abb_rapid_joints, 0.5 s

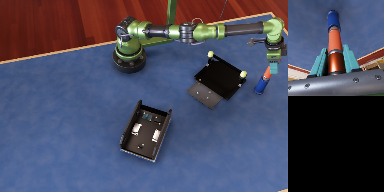R joints -40 67 70 38 -94 93 -11, 345 557 175, 17 29 -94, -85 52 0, 35. Camera 962 -178 1086, -55 15 -82, 26 97 0
MoveAbsJ [-39.6,66.9,70.4,37.9,-94.1,93.0,-10.8], vmax, fine, tool0;
g_MoveTo 34.6;

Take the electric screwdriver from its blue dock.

MoveAbsJ [-41.0,66.1,69.5,35.5,-94.1,94.4,-11.9], vmax, fine, tool0;
g_MoveTo 24.6;
